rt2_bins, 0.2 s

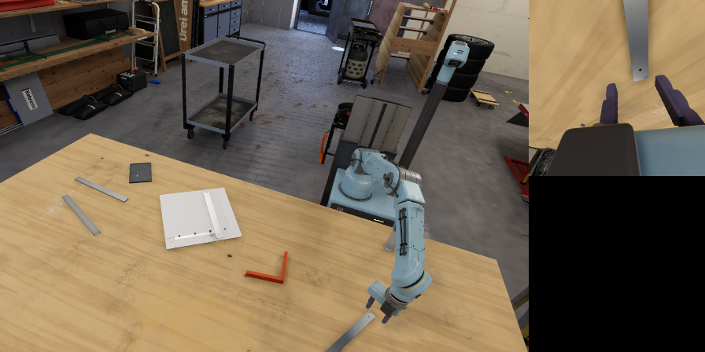R 746 140 811, 7 -4 -100, -54 -84 0, 49. Base. Camera 1407 -143 1691, -79 -19 -58, -32 94 12

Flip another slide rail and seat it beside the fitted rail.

0 120 125 120 131 135 130 126 128 128 128
